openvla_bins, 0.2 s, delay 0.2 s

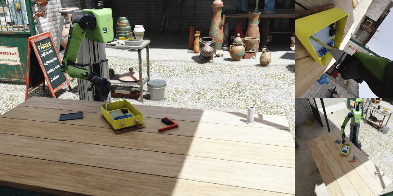R -265 -28 1842, 4 49 -87, 99 8 9, 0, tips 37 65 102, 19 35 72, 6 34 71, -9 30 67. Base. Camera 1590, -3 -93 -37

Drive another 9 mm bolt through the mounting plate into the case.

128 129 128 129 128 129 0 128 128 128 128 128 128 128 128 128 128 128 128 128 128 128
